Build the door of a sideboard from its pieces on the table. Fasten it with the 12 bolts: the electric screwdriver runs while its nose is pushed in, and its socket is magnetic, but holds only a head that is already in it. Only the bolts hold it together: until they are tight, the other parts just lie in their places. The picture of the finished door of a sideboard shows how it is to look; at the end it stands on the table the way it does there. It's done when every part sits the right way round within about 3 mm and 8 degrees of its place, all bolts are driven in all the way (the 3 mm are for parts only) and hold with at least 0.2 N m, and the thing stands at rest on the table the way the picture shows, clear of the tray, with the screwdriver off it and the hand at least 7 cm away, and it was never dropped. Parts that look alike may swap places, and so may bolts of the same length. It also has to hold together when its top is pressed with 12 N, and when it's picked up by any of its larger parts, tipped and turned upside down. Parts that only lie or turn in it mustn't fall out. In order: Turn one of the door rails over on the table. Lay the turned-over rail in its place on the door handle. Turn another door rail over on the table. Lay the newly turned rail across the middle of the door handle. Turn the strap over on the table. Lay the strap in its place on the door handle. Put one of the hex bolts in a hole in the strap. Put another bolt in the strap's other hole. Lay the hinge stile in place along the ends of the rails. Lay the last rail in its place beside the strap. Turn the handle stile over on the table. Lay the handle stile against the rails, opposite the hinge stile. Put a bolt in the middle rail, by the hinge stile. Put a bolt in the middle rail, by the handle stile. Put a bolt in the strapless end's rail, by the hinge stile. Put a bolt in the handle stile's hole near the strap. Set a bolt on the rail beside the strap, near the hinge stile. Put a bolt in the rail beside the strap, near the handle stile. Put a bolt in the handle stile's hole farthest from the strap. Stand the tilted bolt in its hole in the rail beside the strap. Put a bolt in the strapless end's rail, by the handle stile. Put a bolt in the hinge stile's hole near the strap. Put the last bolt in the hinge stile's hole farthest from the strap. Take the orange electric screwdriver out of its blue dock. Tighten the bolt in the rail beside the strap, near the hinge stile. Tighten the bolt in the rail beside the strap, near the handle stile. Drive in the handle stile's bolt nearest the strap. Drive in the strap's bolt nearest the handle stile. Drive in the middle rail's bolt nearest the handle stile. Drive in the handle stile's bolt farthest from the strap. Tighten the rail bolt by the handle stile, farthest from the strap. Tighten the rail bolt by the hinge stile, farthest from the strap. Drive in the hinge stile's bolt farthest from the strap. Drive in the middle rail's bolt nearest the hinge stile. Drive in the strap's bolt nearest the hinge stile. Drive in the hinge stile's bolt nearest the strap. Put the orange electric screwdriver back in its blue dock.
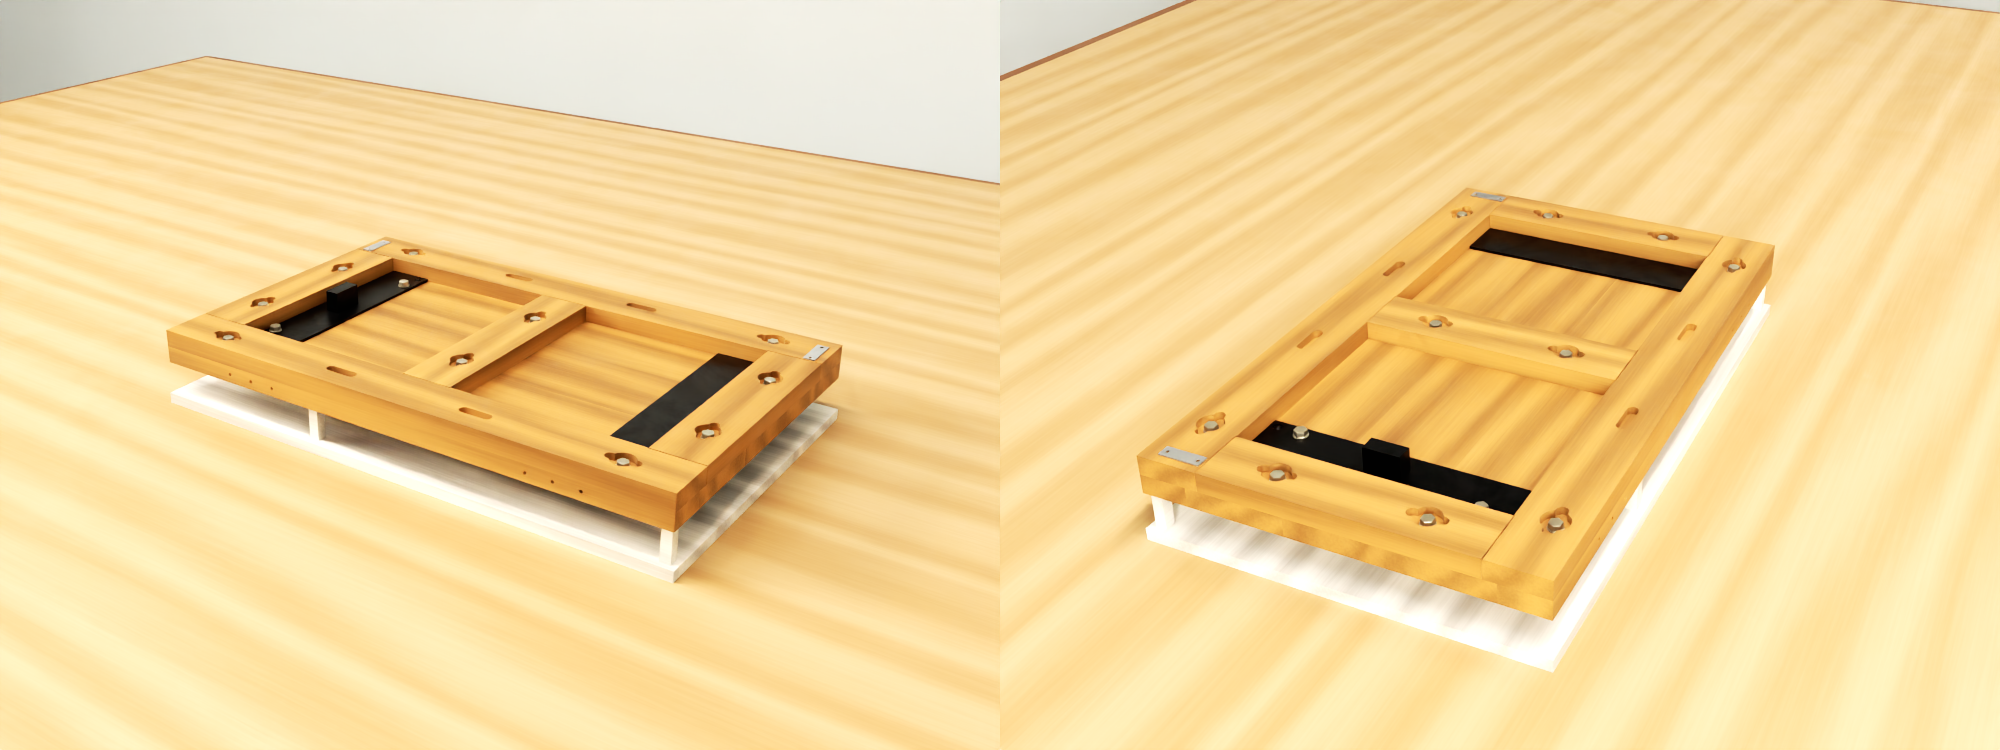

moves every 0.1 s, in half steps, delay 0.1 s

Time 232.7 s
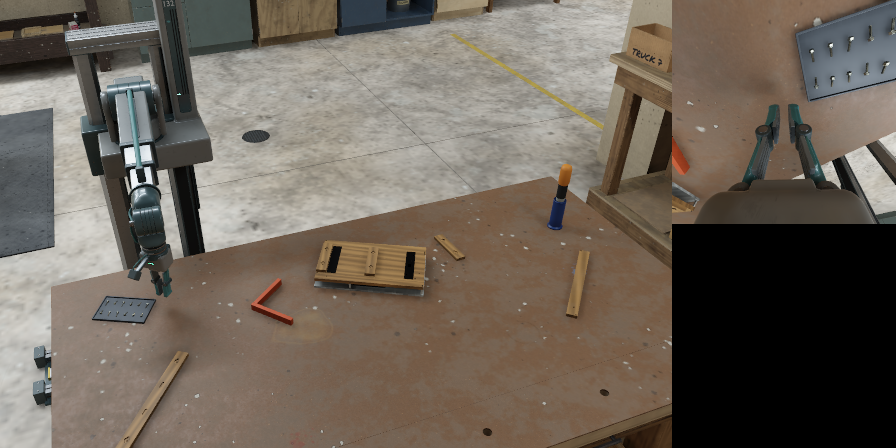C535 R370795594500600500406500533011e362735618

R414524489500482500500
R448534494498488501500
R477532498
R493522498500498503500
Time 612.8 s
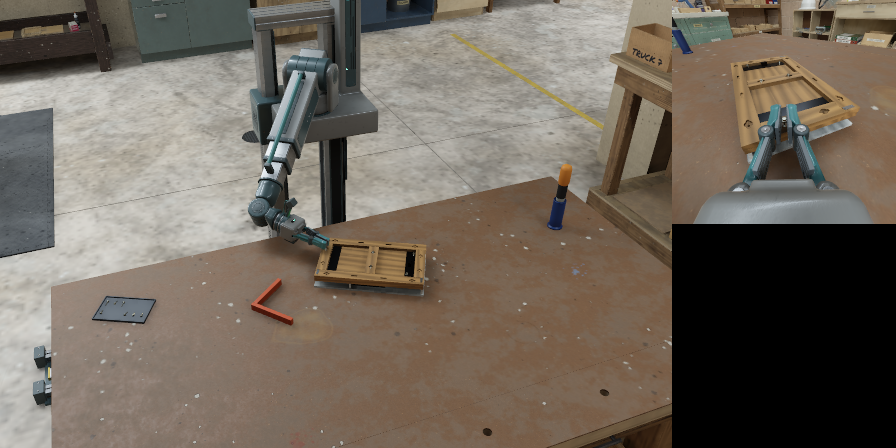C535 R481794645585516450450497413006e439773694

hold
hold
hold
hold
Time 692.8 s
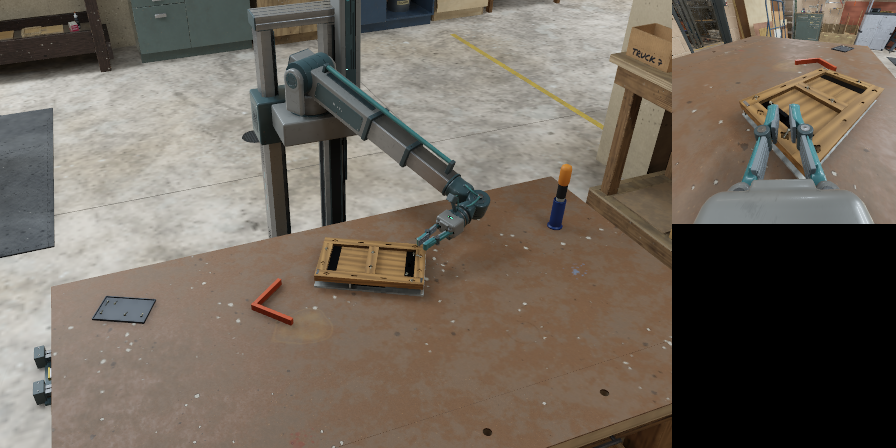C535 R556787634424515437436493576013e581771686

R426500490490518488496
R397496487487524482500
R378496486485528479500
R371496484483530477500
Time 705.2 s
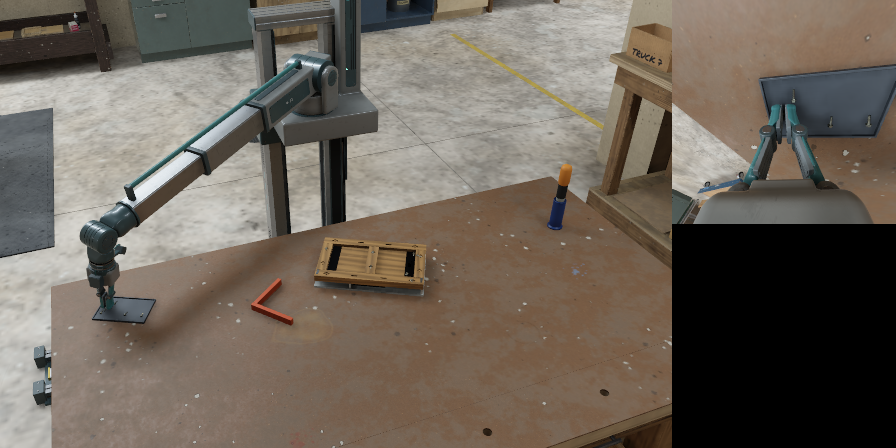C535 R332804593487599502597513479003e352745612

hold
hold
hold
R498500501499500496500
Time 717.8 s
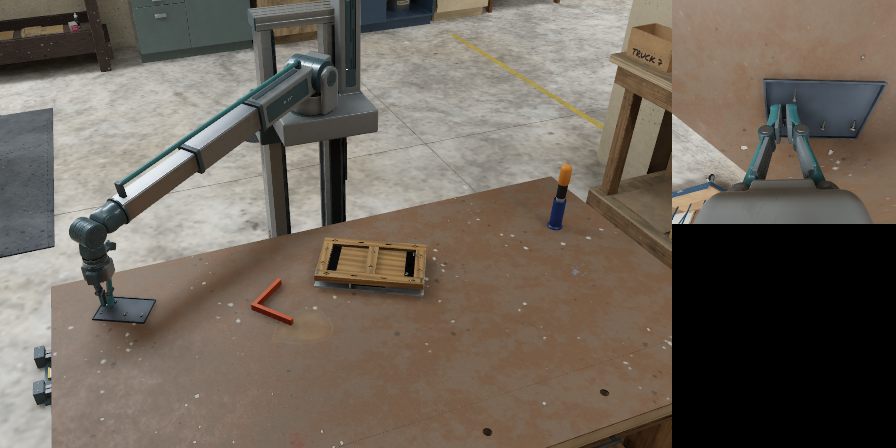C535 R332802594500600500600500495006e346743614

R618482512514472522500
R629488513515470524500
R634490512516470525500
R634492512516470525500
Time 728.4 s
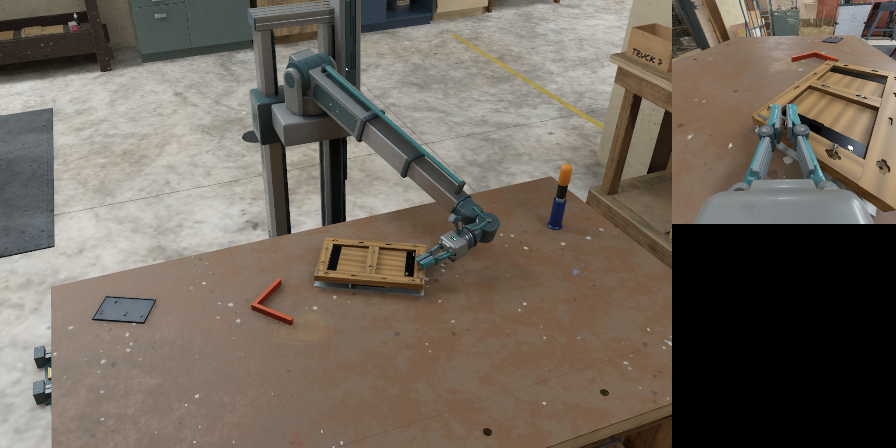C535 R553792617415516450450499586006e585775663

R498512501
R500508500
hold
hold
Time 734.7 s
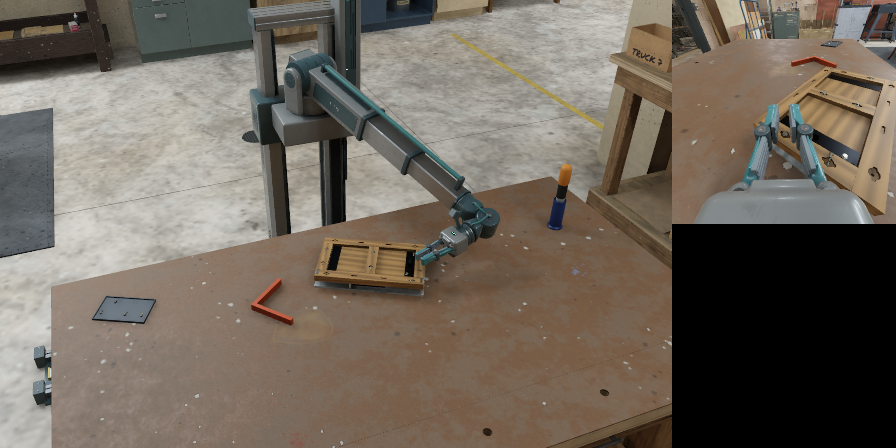C535 R553788617415516450450499586013e585772663

R458502497484514487503
R435502495476520478494
R425502493471524475500
R423500492471526475500
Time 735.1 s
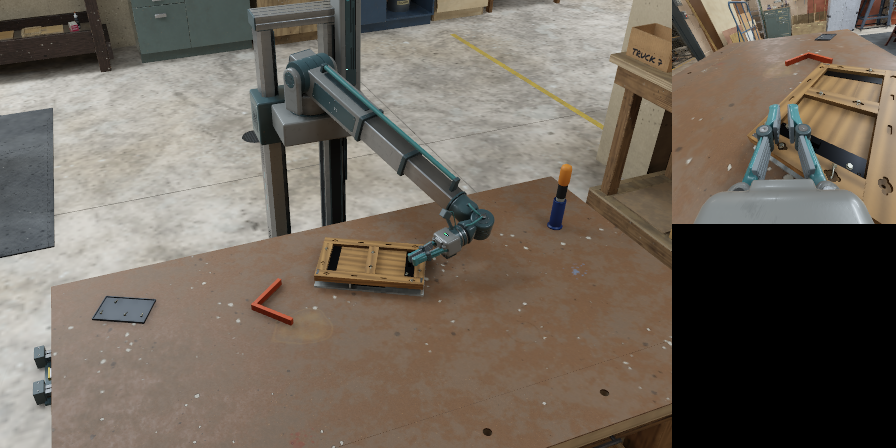C535 R546788616412518456457511590011e581771660

R424502491471526475500
R425504493470526473500
R425504495470526473500
R424504497468526475500
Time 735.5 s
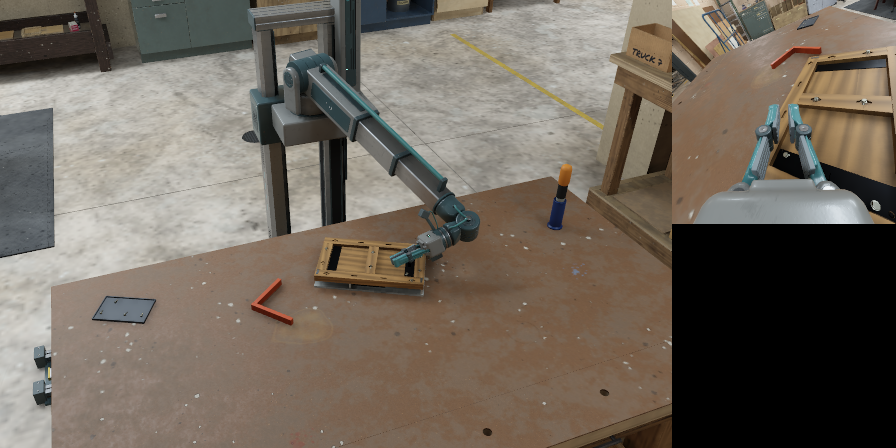C535 R533788615410525465474532591010e571768654

R424504497468526475500
R424504497469528476500
R425504498469528476500
R426502497469528476500
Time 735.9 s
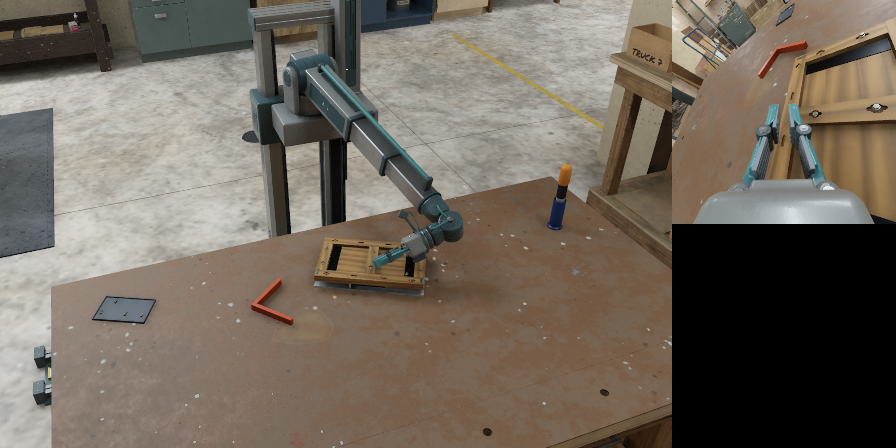C535 R520789614409533474494551586010e559764650

R427498494468528478500
R425498493469530479500
R424500491469530479500
R424502494469532482500
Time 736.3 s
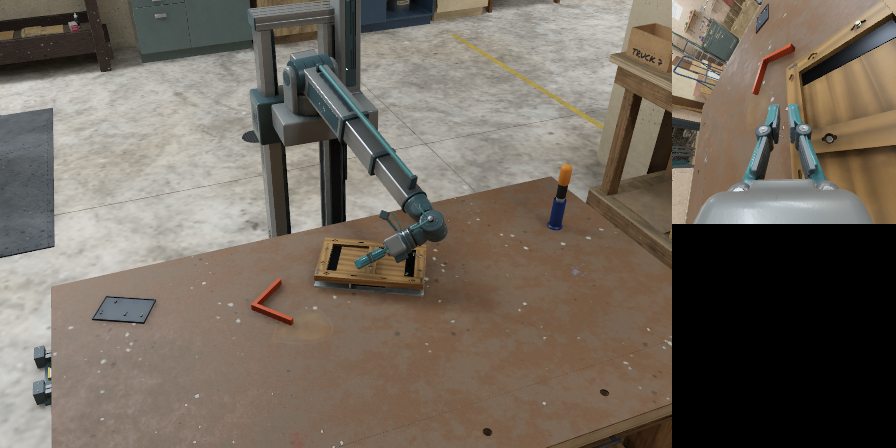C535 R507789613411541483516565574010e548760645

R424504494469532482500
R427504494469532485500
R428506493469532485500
R430504494469534485500
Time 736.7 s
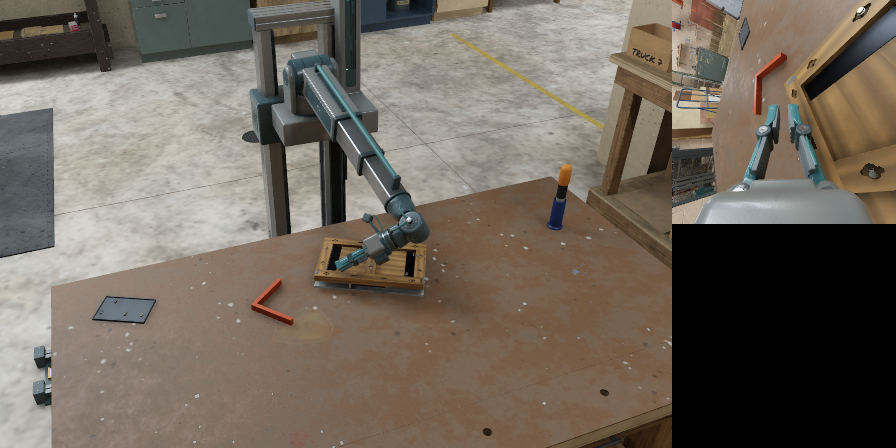C535 R494789612413548491535575556010e535757640

R430502494469534485500
R430500494470534486500
R430502494470534486500
R431504493470534486500
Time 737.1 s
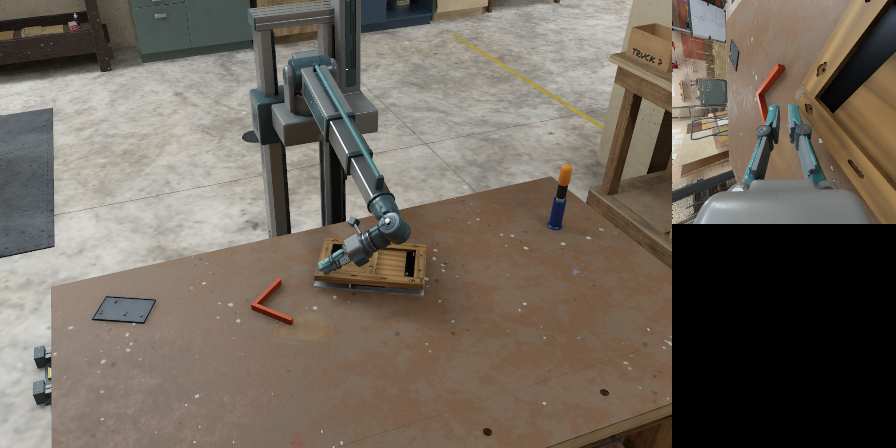C535 R482790611416555499551579533010e523754635

R431504493470534486500
R431502493471536488500
R430502494471536488500
R428502490472536489500
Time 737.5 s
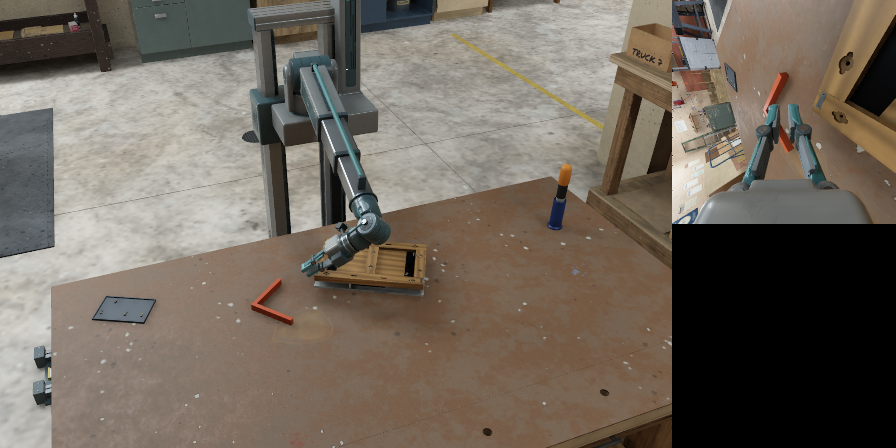C535 R470790610422562505562578508010e510751631

R428504490471536491500
R431504490471538491500
R432504494471538491500
R435504498472538492500
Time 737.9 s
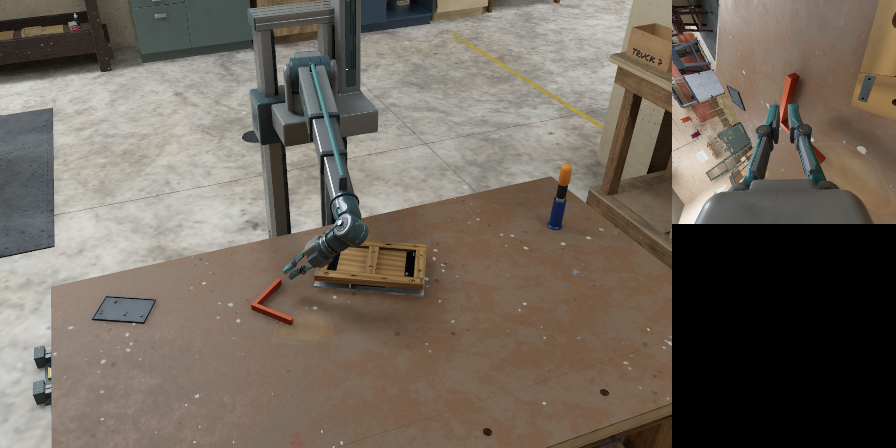C535 R458791608427568511565573481010e497749627

R435504500474538494500
R435504500474540494500
R432502497474540494500
R431500496475540492500
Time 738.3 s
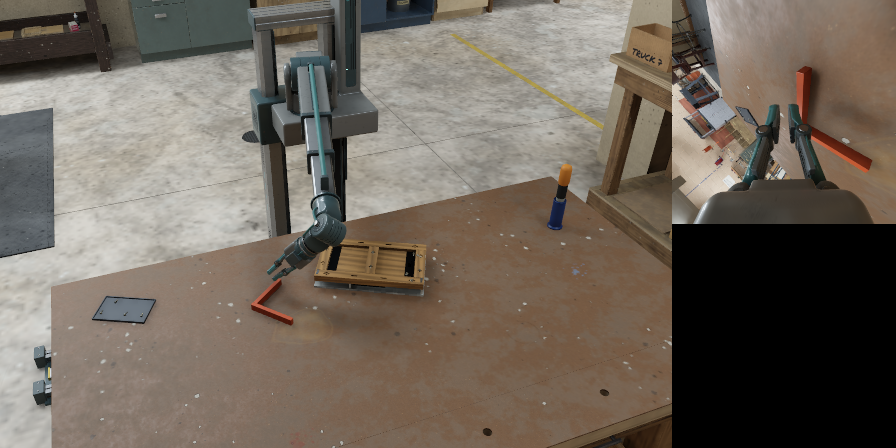C535 R447792608434573515561565455010e484747624

R430500494475540492500
R430502491474540494500
R431502490475540495500
R431502490475540495500
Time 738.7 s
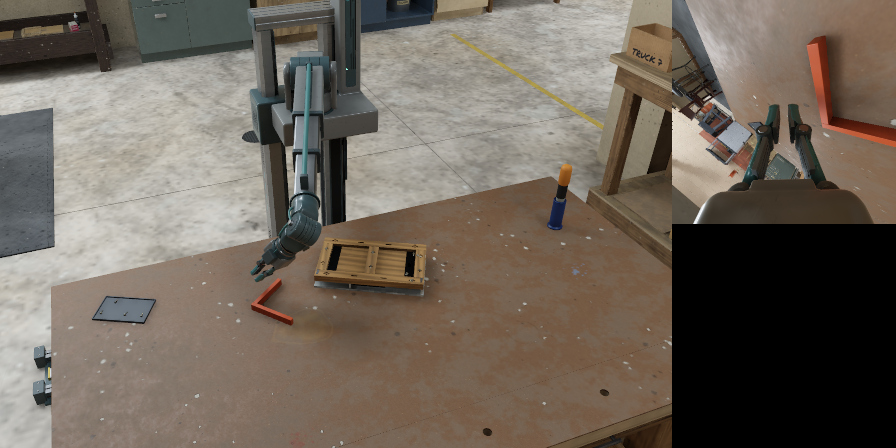C535 R435792607441578519550554433010e470744621

R434502490476540494500
R433502492478542495500
R433502492478542495500
R434502493478542495500
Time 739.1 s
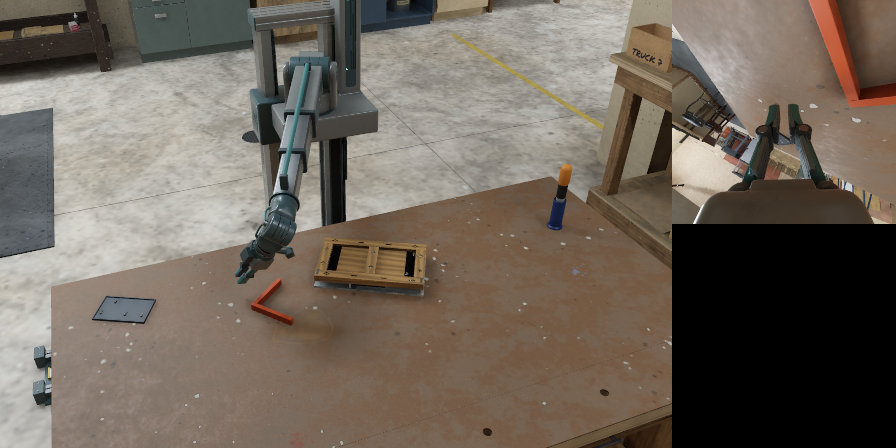C535 R424792605448583521533542416010e457743618

R434502493478542495500
R432502494479542497500
R432504494479544497500
R433504492480544498500
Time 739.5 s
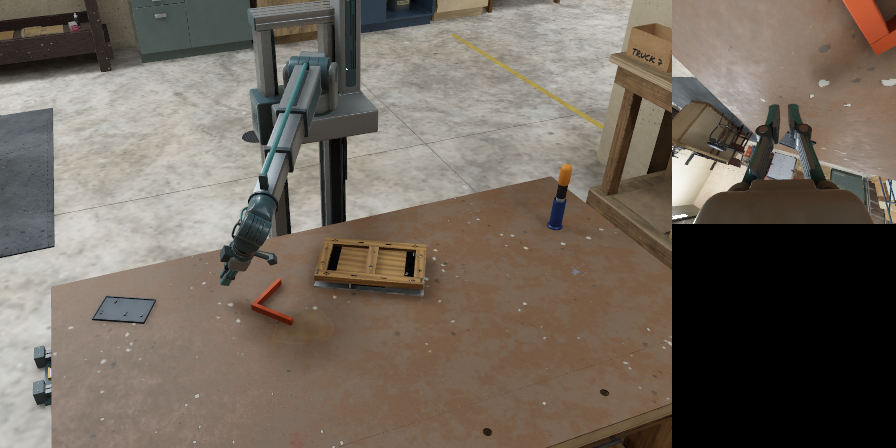C535 R413793604456587522512530405010e443741616

R434502490480544498500
R434502490482544497500
R434502490482544497500
R434502493482544497500
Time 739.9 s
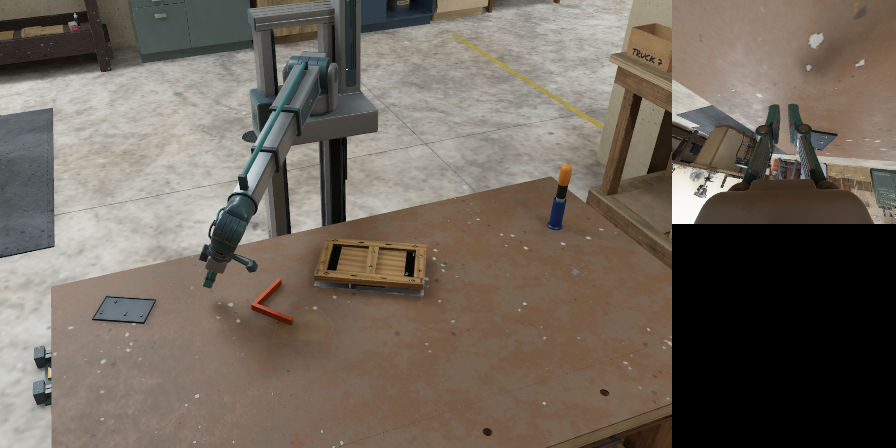C535 R402793602463590522487519403010e429740614

R434504493482544497500
R437504493482544497500
R437506493482544497500
R437504493482544497500
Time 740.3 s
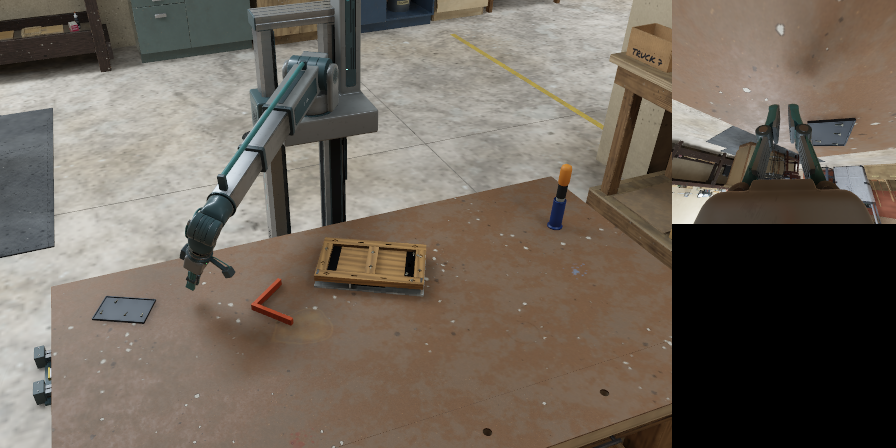C535 R389794601472594521459508409010e412739612

R435504492483544496500
R434502490483544496500
R433504492485546497500
R431502493485546497500
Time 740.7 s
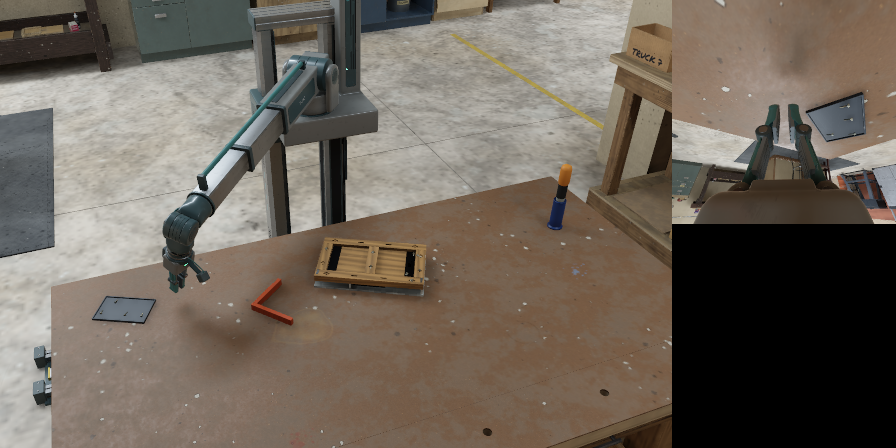C535 R380795600478596518440502420010e402738612

R432500494486546496500
R432498494486546496500
R434500493486546496500
R434502493486546496500
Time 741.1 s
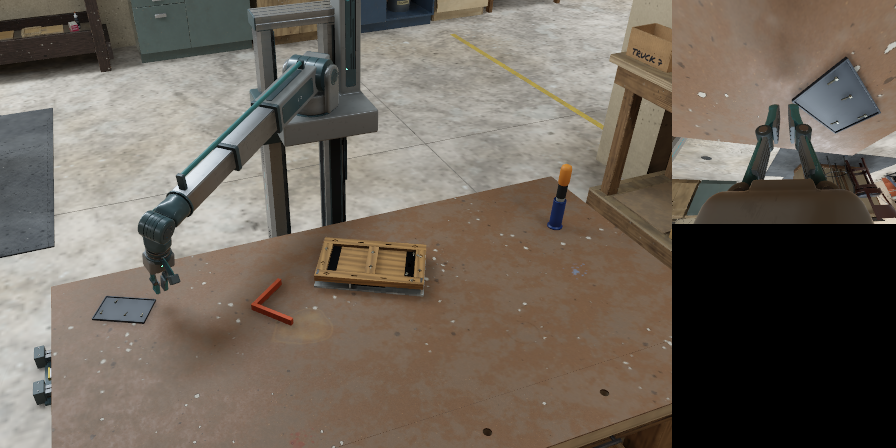C535 R367795598486598515418497443010e385737612

R435502492488546495500
R435502492489546496500
R437504493489546496500
R434502493489546496500
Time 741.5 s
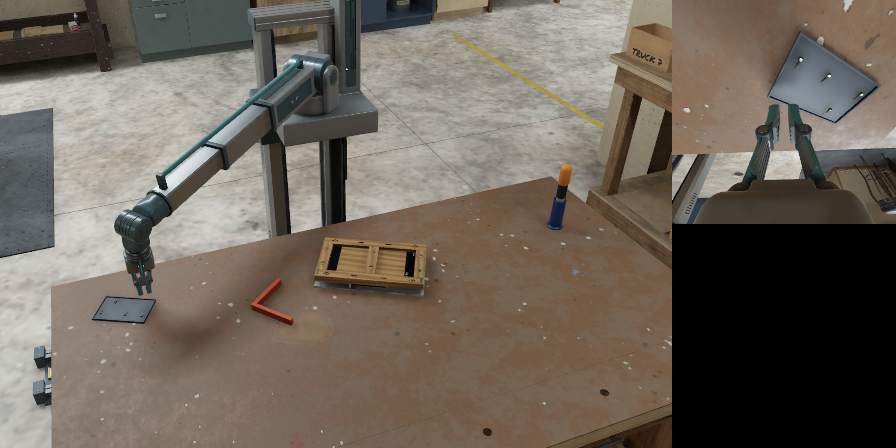C535 R356795597492599511406496467010e372737612

R432502494488546495500
R432500494488546495500
R435502495488546495500
R437508493489544496500
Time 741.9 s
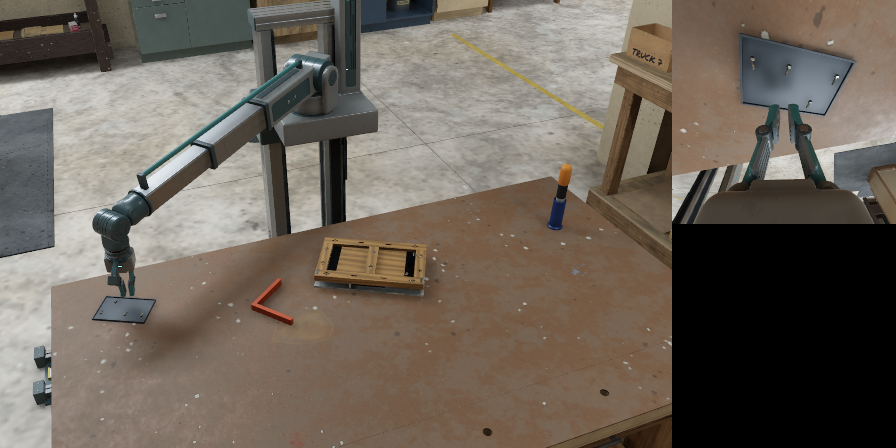C535 R346795596497600506400497490010e362737613

R438516492489544496500
R452530493490534498500
R469538497493522498500
R486532499497510500500
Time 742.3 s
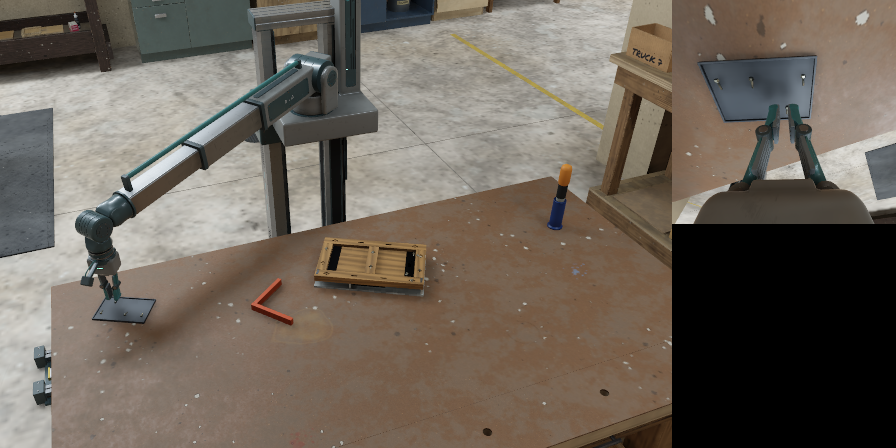C535 R336798595500600500401500514010e350739615

R496518501
hold
hold
R500500500
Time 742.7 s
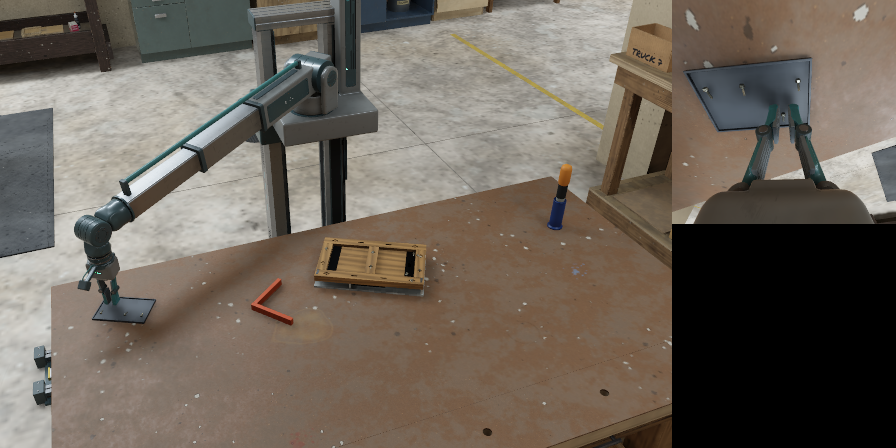C535 R335802595500600500401500517010e349743615

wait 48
R502506499500502500500
R503514497502506499500
R503520497
R502520499
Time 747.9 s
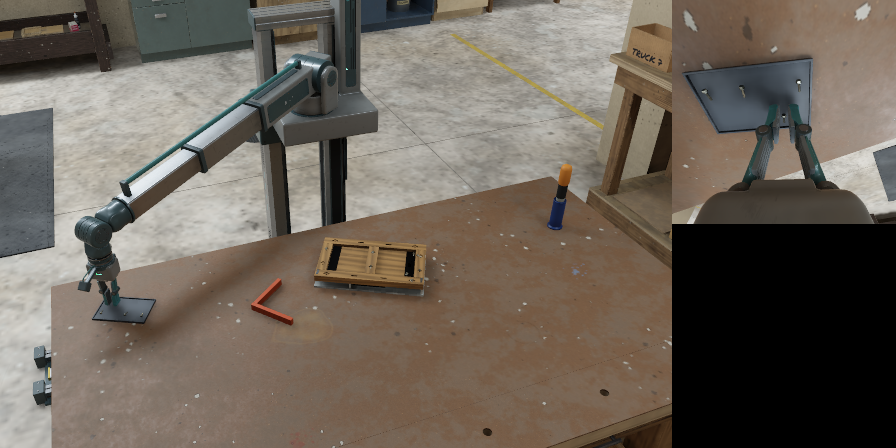C535 R335803594500600500402500519010e349743615

R501514502
R501506502501500502500
hold
R500502500
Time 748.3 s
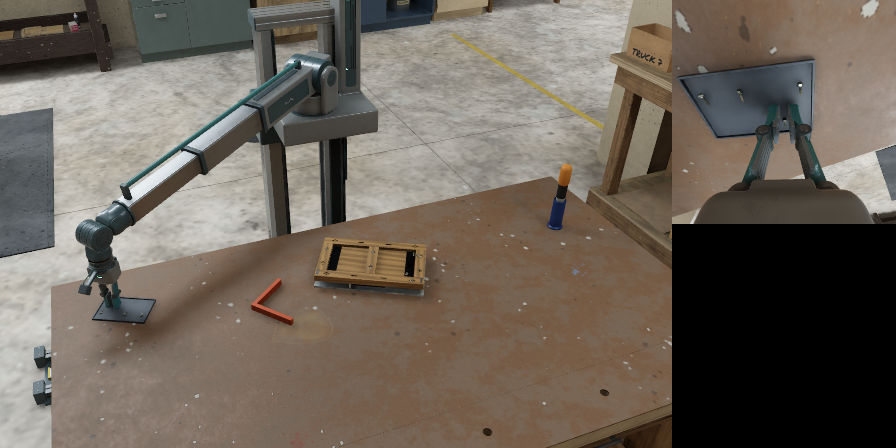C535 R336805594500600500402500519010e349746615

hold
hold
hold
hold
hold
R498500501
hold
hold
hold
R498502501
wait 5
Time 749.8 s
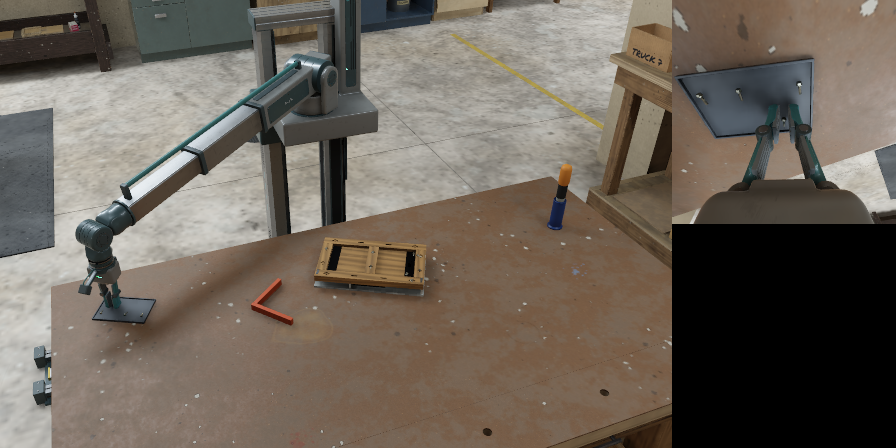C535 R335805595500600501402499519010e349746615

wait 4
R500502500500500500495
R500502500500500500495
R500502500500500500495
hold
hold
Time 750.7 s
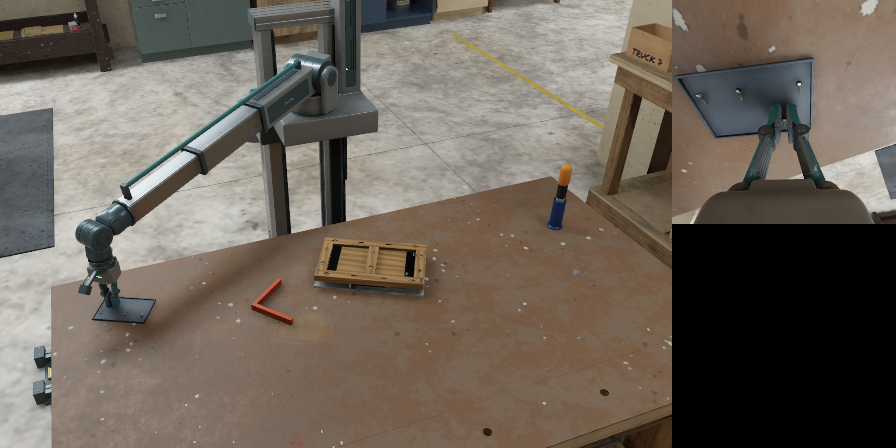C535 R335805595500600501402499519006e349746615

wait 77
R502494499
R504474499
R521460500494498500500
R553458507485494497500
R588470514476490497500
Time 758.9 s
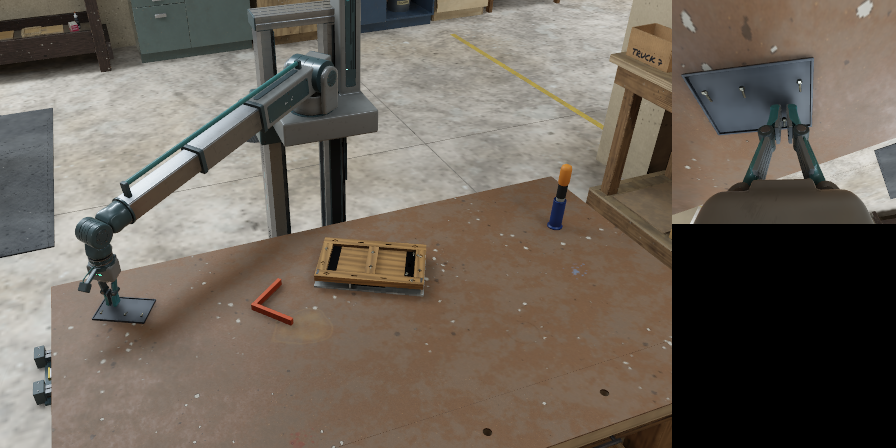C535 R336802594500600500402500519006e349743615

R612478520468486496500
R623482521465484496500
R627486520464484494500
R631488515464484494500
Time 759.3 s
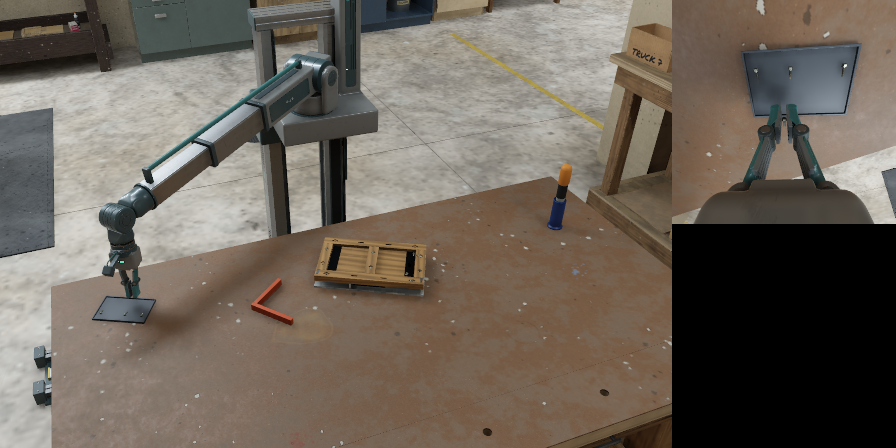C535 R353797598502599484401504512006e364739627

R632488514464486494500
R629484513462486493500
R628484517462486493500
R629484519462484493500
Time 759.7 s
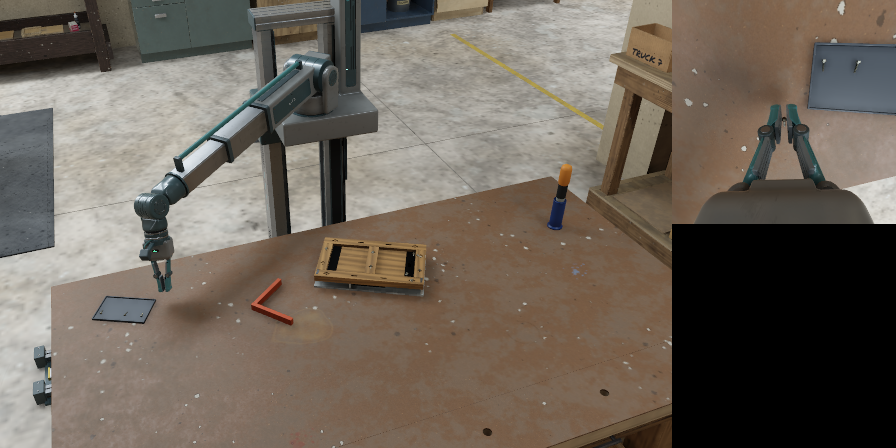C535 R378795601509592462400510500006e386740645

R627486520464484494500
R629486519464484494500
R633490518464484494500
R635492517464484494500
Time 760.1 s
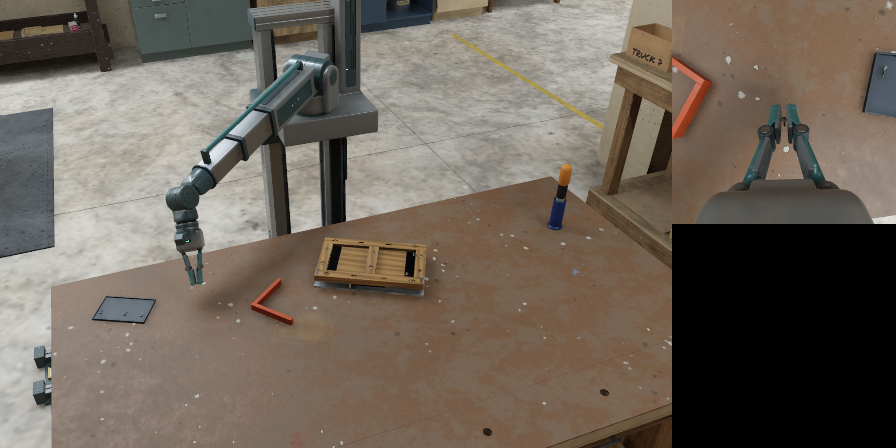C535 R397793604515583446401512490006e399742656

R633490518464484494500
R629488522464484494500
R630486523462484493500
R632486522462484493500
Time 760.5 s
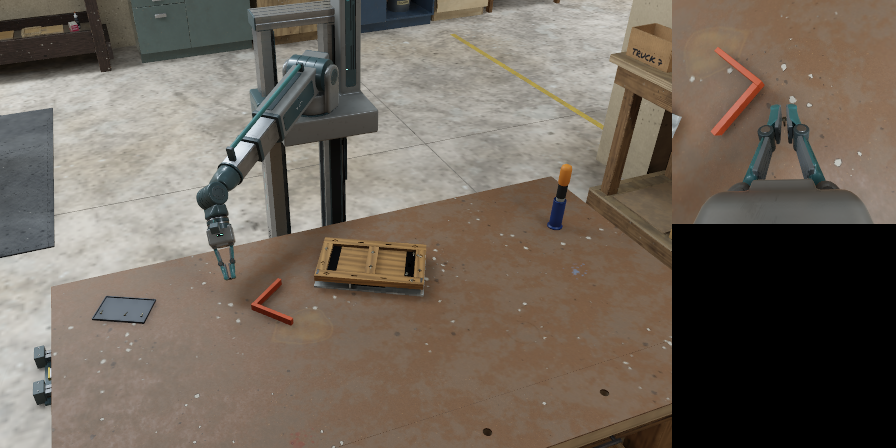C535 R419791607523569432403511478006e415747668

R632486519462484493500
R631488518464484494500
R629490516464484494500
R631490518464484494500
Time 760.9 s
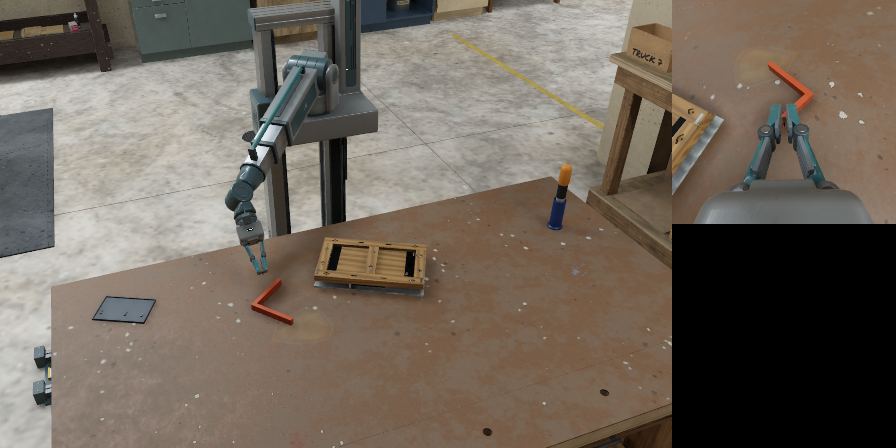C535 R444789611534550420406508466006e434754679

R630486521464484494500
R629484522464484494500
R629484522464484494500
R616492517466486494500
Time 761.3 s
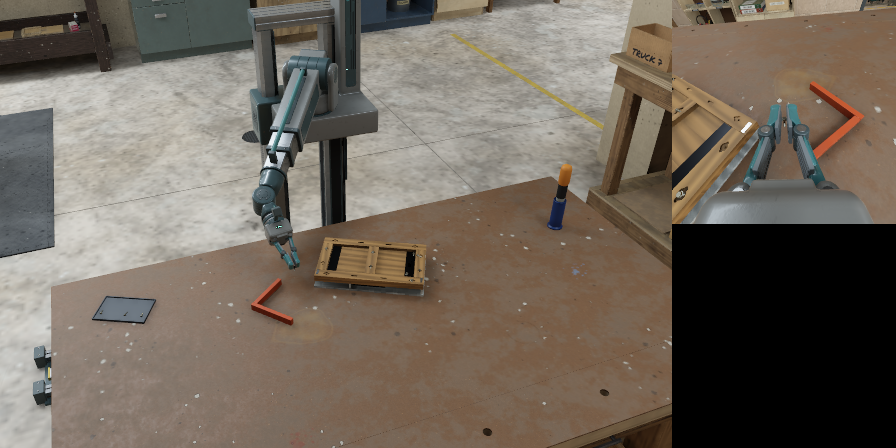C535 R463787614542534416410504457006e445759684

R593506513474488494500
R562522508482492497500
R535534504
R517536501
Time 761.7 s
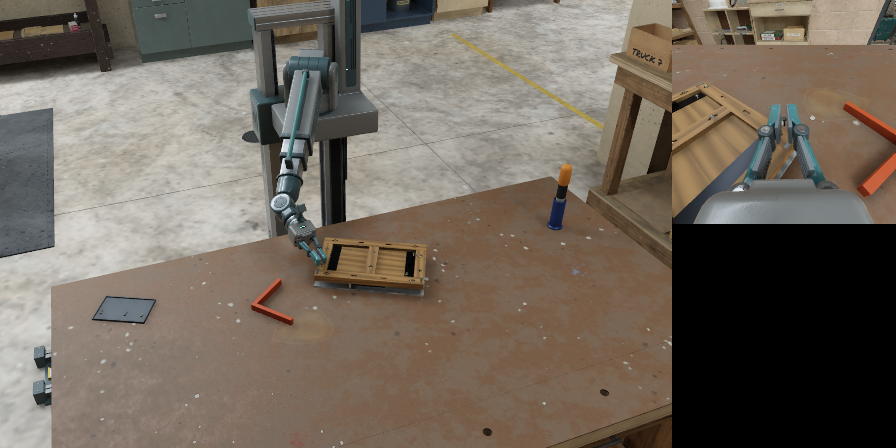C535 R480787617548518414413499451006e456767687

R506524500499498498500
hold
R500504500
hold
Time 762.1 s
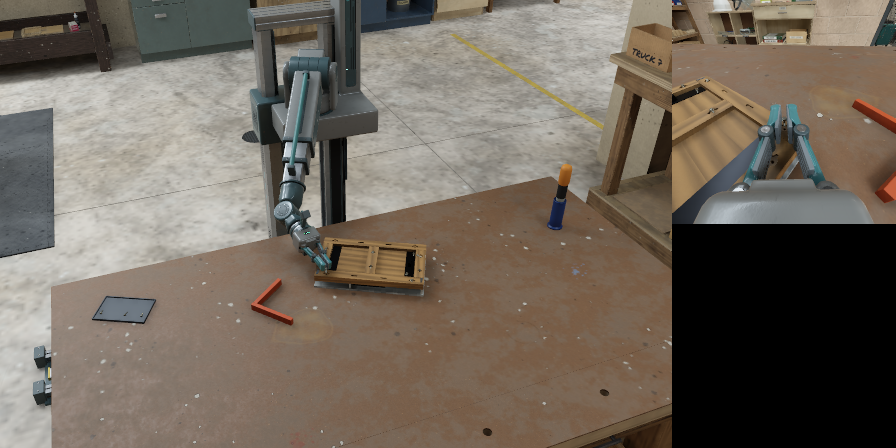C535 R482792617549516415414498450006e457771687

hold
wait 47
R498502501
R498508501
R498512501
